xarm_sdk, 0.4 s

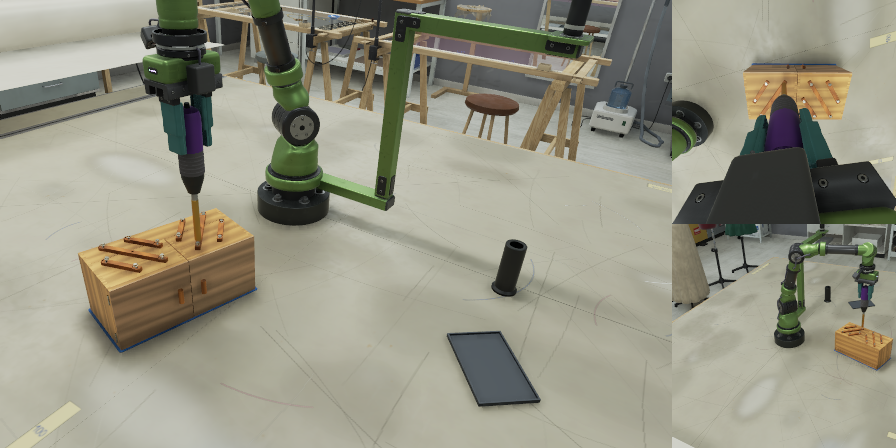R 380 78 1064, 1 2 -100, 100 -9 0, 37. Camera 879 607 1348, -75 -42 -51, -52 85 6
arm.set_servo_cartesian([380.4, 77.7, 1063.9, 179.8, -1.4, 85.0])
arm.set_gripper_position(333)

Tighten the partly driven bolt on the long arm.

arm.set_servo_cartesian([380.1, 76.3, 1059.7, 179.7, -1.3, 85.0])
arm.set_gripper_position(243)
